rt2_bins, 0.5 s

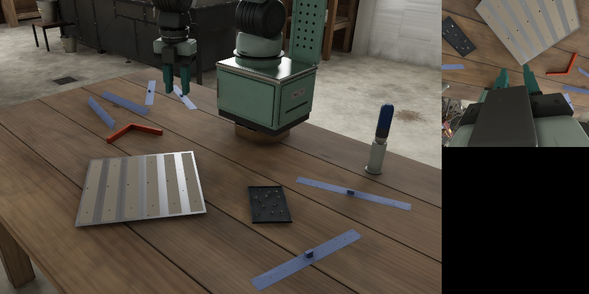R 376 13 260, 0 0 -100, 46 -89 0, 34. Camera 975 748 609, -63 -61 -48, -70 72 0

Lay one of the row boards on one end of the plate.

0 133 216 91 127 128 171 163
